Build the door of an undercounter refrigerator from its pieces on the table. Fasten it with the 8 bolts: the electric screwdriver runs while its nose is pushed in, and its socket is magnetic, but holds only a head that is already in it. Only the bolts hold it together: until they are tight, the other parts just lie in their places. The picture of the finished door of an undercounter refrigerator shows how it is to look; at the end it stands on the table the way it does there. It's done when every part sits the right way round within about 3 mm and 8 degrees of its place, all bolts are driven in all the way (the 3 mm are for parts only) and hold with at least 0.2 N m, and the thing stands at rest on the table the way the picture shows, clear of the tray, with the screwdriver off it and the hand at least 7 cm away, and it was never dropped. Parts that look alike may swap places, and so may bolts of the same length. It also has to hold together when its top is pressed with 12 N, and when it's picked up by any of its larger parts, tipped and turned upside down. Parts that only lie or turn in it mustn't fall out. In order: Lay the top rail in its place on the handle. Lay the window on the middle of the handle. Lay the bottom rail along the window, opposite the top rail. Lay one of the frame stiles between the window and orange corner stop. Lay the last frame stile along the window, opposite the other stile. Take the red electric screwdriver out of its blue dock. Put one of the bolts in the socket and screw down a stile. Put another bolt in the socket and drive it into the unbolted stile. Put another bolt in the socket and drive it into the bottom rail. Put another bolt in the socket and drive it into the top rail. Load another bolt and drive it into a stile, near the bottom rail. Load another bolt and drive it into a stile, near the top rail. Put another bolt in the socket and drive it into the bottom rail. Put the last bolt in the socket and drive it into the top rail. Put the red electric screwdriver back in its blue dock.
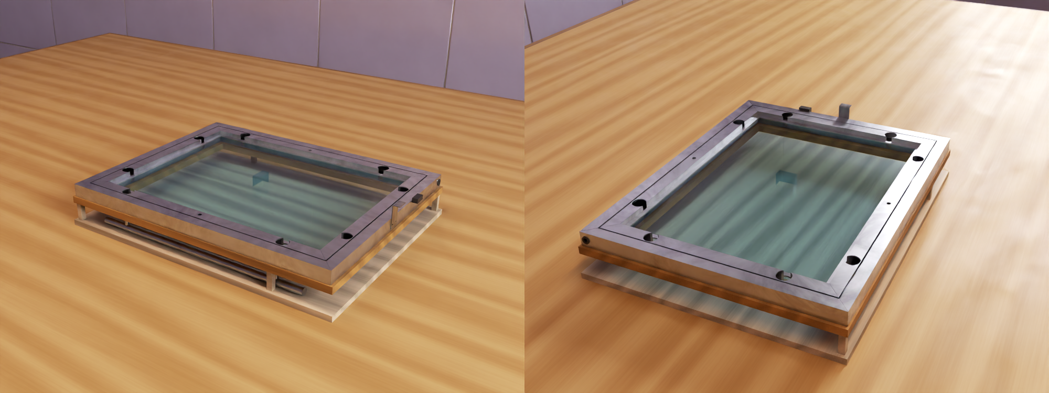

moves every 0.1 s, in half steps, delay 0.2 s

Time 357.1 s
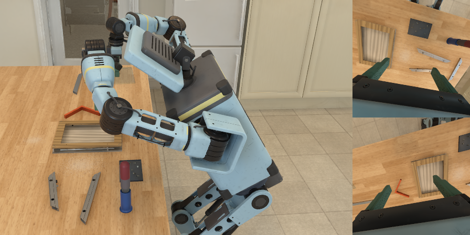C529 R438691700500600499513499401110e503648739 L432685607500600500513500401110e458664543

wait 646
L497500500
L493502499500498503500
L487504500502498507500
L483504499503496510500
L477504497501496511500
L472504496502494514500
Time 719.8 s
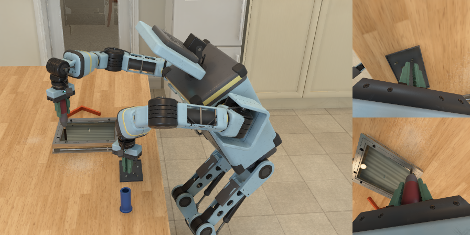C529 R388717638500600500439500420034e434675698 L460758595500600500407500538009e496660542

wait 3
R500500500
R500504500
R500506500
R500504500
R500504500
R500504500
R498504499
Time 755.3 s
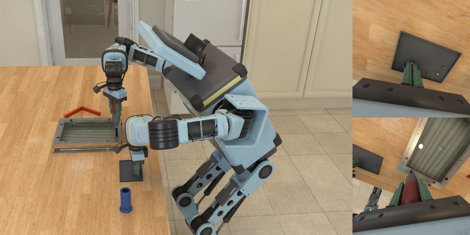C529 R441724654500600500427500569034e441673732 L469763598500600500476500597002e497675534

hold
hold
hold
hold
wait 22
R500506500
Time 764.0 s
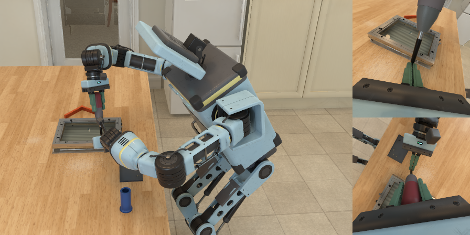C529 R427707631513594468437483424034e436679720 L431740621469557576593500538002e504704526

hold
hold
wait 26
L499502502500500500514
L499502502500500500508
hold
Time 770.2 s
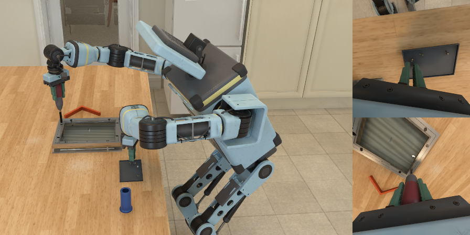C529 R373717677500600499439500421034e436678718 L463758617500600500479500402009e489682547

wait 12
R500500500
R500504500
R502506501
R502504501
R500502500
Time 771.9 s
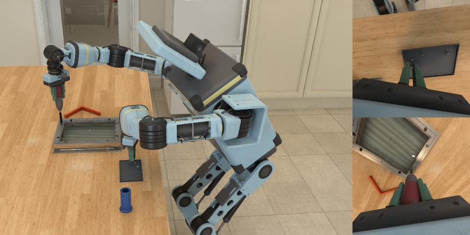C529 R373718677500600499439500420034e436678718 L463758617500600500479500402009e489682547

R501502498
R501504498
R501504498
R500502500
R500502500
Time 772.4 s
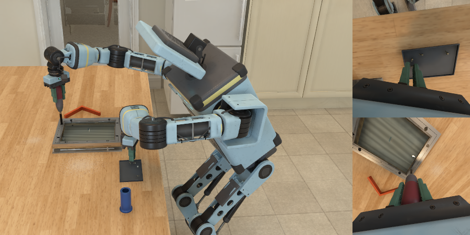C529 R373720677500600499439500421034e436679719 L463758617500600500479500402009e489682547

R500504500
R500504500
R500504500
R500506500
R500506500
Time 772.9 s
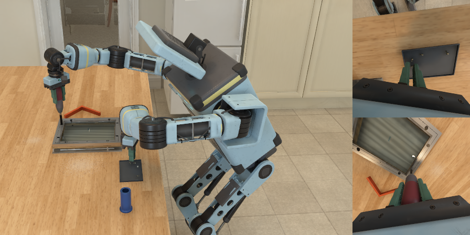C529 R373721677500600499439500421034e436680719 L463758617500600500479500402009e489682547

R500504500
R498504499
R500498500
hold
hold
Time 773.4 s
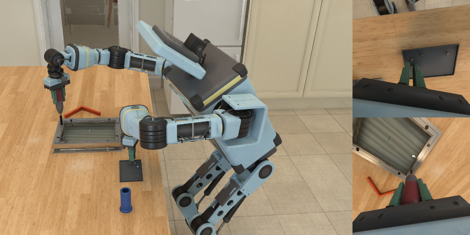C529 R373722677501600500439500421034e436680719 L463758617500600500479500402009e489682547

hold
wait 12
R500502500 L503500500
R500506497 L506502499500498500500
R500508497 L508508499500496500500
R500512500 L510512497500496500500
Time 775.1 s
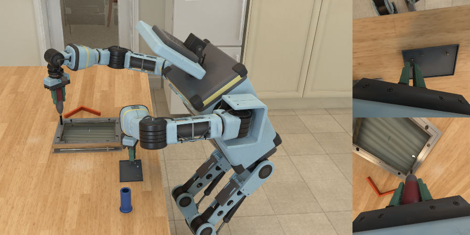C529 R373722677500600499439500421034e436680719 L464758617500600500479500402009e489682547

R500512500 L507516498500496500500
L503518500
R498510499 L499514502
L499510502
R497512500
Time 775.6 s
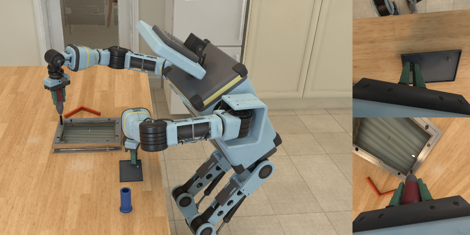C529 R373723677500600500439500421034e436681719 L465762616500600500482500402009e489684547

hold
R500510500
L498500499500500500497
hold
L500500500500500500497
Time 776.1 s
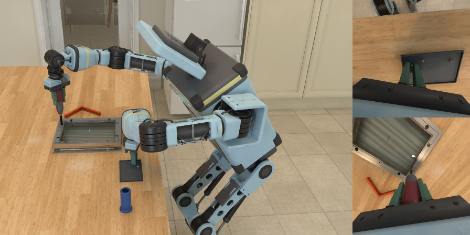C529 R373723677500600500439500420034e436681719 L465763617500600500482500402007e489685547

L499500502
hold
R499510502
L501500498500500500504
L504500498
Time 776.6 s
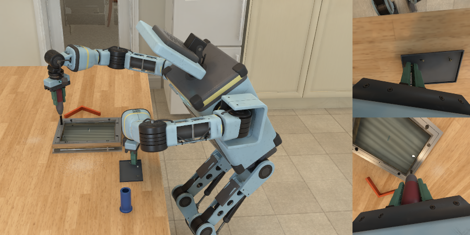C529 R373723677500600500439500420034e436681719 L465763617500600500482500402006e489685547

R500510500 L505500496
L506500495
R498510499 L508500496
hold
L500500500500500500514
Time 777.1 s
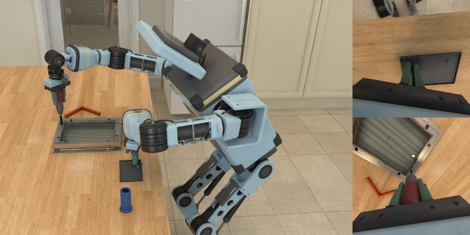C529 R373724677500600500439500420034e436681719 L467762616500600500482500402006e489685546

L497500500500500500503
hold
L500502500500500500494
L498502499
L494500501500500500496
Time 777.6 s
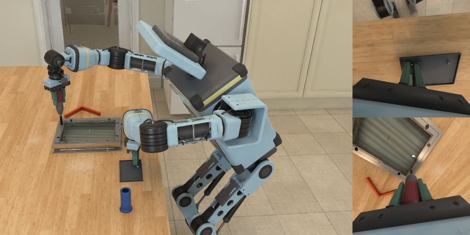C529 R373724677500600500439500420034e436681719 L467762616500600500482500402010e489685546

L492500501
L490500503
L492502501
L494504501
L497506500
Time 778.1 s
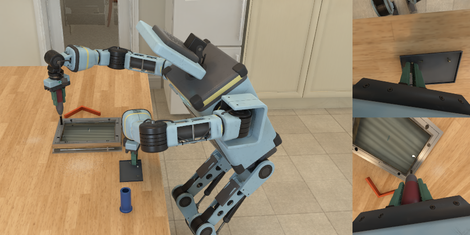C529 R373724677500600500439500420034e436681719 L465762616500600500482500402008e489685546

hold
hold
L500502500500500500497
hold
L500502500500500500497
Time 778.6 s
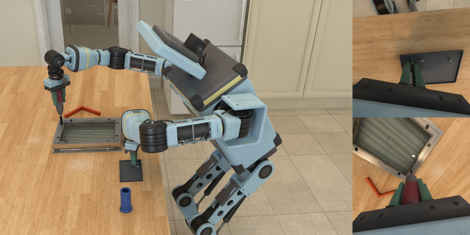C529 R373724677500600500439500420034e436681719 L465763616500600500482500402005e489685547

hold
hold
L498502499500500500504
hold
hold
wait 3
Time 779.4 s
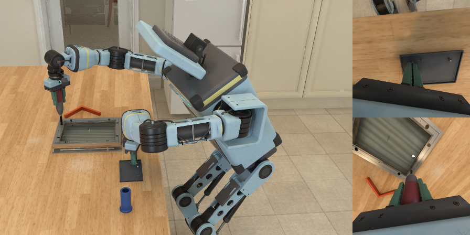C529 R373724677500600500439500420034e436681719 L465763616500600500482500402002e489685546

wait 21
R500506500 L499500502
R500504500 L499498502
R497498500 L500488500
R497488500 L500478500
R501476498 L497470500503494500500
R502458497 L494466501506486499500
R512450491499500502500 L489464501512476501500
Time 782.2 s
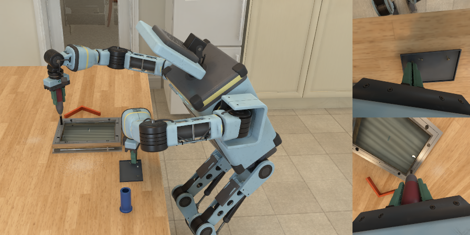C529 R373723677501600500439500421034e436681718 L465760616499600500482500402002e489684546

R519450482497500500500 L480464502518464504500
R534454473495500496500 L471468505523450503500e518496471
R545458462491500495500 L465474506528438499500
R558466454490500497500 L461478505534432499500
R568474449489500494500 L461482505536428495500
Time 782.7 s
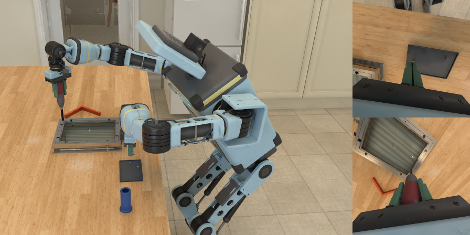C529 R377711673501600497439498421034e437675719 L461751617496599512511513401002e492682541

R573472442488500493500 L458480505540428491500e520522468
R575476436486500495500 L458482505541430486500
R578478436486500495500 L459484506542432482500
R580476436485500493500 L457484507544434479500
R582484437486500492500e500498500 L459488506545438474500
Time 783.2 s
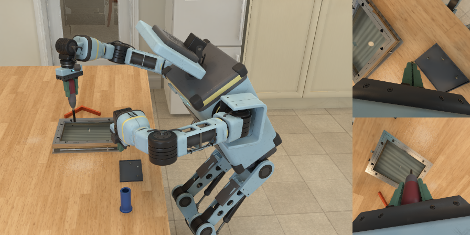C529 R395704658505599487439493421034e437676722 L450746619486591540569538438002e498687532

R579488437485500493500 L459486506548440471500
R573492442486500495500 L461488505547444468500
R566500450489500494500 L463492502546448467500
R556502455489500494500 L466490501541456471500
R542506462491500495500 L472494501534466476500
